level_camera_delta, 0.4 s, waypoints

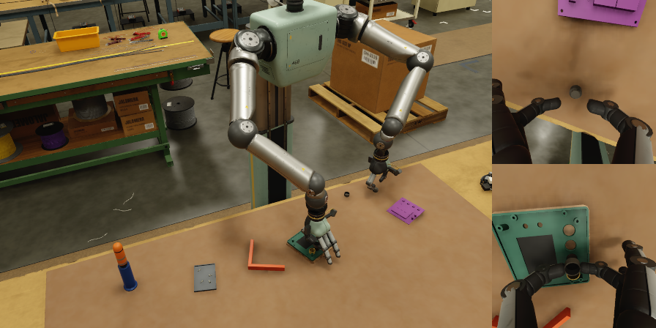R 206 1158 1046, 5 100 -5, 65 -7 -76, 18, tips 0 -21 129, 23 80 145, 0 15 130, -23 81 144. L 514 1153 1385, 5 100 4, -77 6 -64, 36, tips 0 28 129, 23 -103 129, 0 -26 130, -23 -103 129. Base. Camera 1190, -3 59 81, 100 5 0

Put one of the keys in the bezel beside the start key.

R500502500500500500485t500503498i500500500m500493497 L500500500500500500501t500500500i500500500m500500500r500500500 B500500500
